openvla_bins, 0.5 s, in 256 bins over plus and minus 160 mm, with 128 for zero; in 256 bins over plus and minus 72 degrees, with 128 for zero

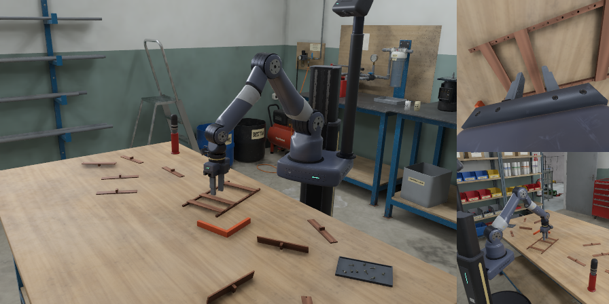R -44 147 1577, 0 95 30, 57 -24 79, 39. Base. Camera 660, 0 -95 -30

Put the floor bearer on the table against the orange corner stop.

128 142 131 128 128 128 90 128 128 128
